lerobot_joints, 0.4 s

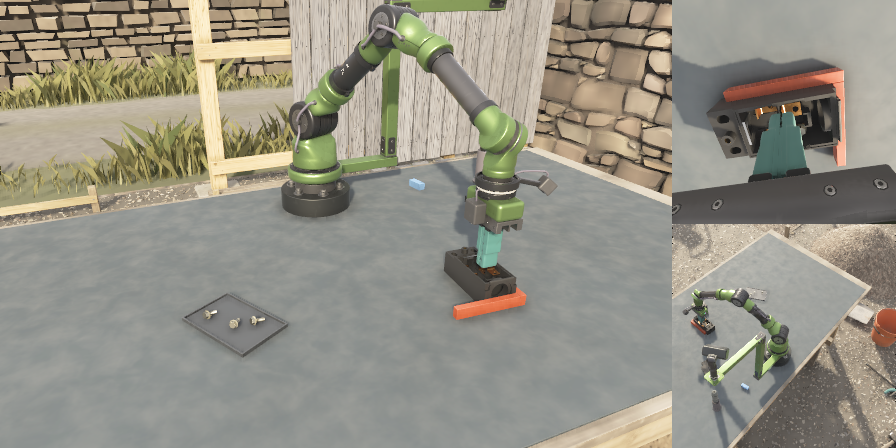R joints -24 43 -11 80 -9 68 85, 485 143 61, -1 1 -100, 100 -7 -1, 0. Camera 1104 -386 493, -84 33 -43, 37 93 -1
{"j1.pos": -23.5, "j2.pos": 43.4, "j3.pos": -11.4, "j4.pos": 80.1, "j5.pos": -8.6, "j6.pos": 67.7, "j7.pos": 85.1, "grip.pos": 0}

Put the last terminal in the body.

{"j1.pos": -23.5, "j2.pos": 43.7, "j3.pos": -11.4, "j4.pos": 80.1, "j5.pos": -8.4, "j6.pos": 67.3, "j7.pos": 85.2, "grip.pos": 0}
